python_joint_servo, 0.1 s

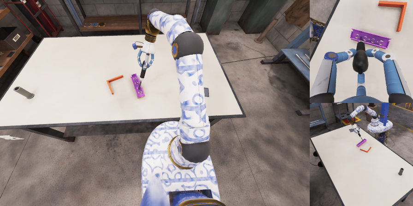R joints -5 45 13 61 12 88 12, 553 188 189, -31 29 -91, 95 8 -30, 29, tips 0 -22 145, 16 11 145, -22 12 146. Torso joints 455. Base. Camera 6 148 701, 48 -2 -88, -5 -100 0
arm.servo_j([-0.081, 0.785, 0.232, 1.071, 0.205, 1.543, 0.204])
arm.gripper.move(0.029)
arm.move_thumb(0.000, -0.022, 0.145)
arm.move_index(0.016, 0.011, 0.145)
arm.move_middle(-0.022, 0.012, 0.146)
torso.move(0.455)
base.move(0.000, 0.000, 0.000)

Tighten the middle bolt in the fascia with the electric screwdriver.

arm.servo_j([-0.069, 0.817, 0.238, 1.025, 0.217, 1.585, 0.194])
arm.gripper.move(0.014)
arm.move_thumb(-0.002, -0.001, 0.134)
arm.move_index(-0.002, 0.001, 0.135)
arm.move_middle(0.009, -0.007, 0.126)
